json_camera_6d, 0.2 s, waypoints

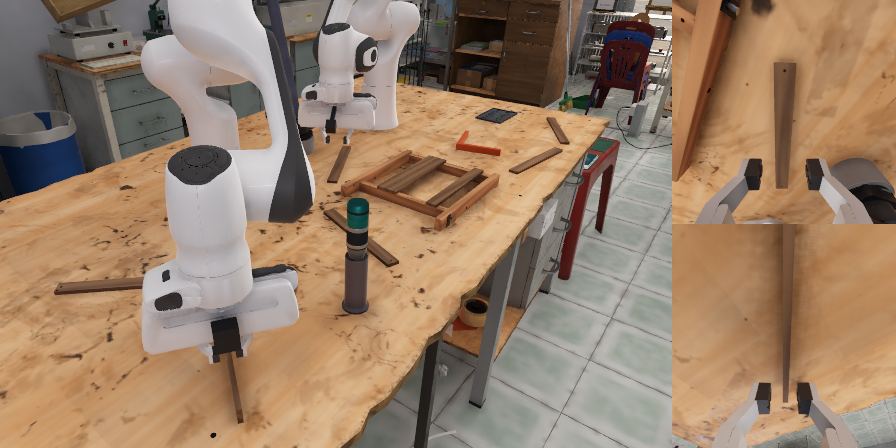R -150 175 681, 0 87 50, 95 -15 27, 22. L 2 -228 1323, 1 87 50, -99 -7 13, 38. Camera 560, 0 -87 -50
{"right": {"position": [-0.150, 0.175, 0.681], "rotation": [-0.314, -0.474, 0.823, 0.950, -0.154, 0.274], "gripper": 0.022}, "left": {"position": [0.002, -0.228, 1.323], "rotation": [-0.147, 0.496, -0.856, -0.989, -0.069, 0.129], "gripper": 0.038}}

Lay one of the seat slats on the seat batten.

{"right": {"position": [-0.150, 0.176, 0.682], "rotation": [-0.311, -0.473, 0.825, 0.950, -0.151, 0.272], "gripper": 0.022}, "left": {"position": [0.001, -0.206, 1.340], "rotation": [-0.172, 0.492, -0.853, -0.985, -0.089, 0.147], "gripper": 0.038}}
